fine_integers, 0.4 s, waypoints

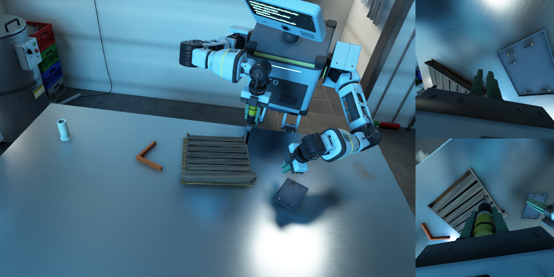R 431 -52 223, 0 0 -100, 0 100 0, 32. L 505 133 67, -23 -35 -91, 82 44 -37, 11. Base. Camera 1493 109 937, -74 -24 -63, -36 93 7
43130,-5230,22286,49,-31383,24,3216,50532,13293,6740,-15156,-26435,6596,1075,0,0,0

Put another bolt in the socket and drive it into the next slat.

43110,-5221,22381,52,-31384,18,1460,52106,15513,5486,-22950,-21512,1646,1075,13,-16,-1
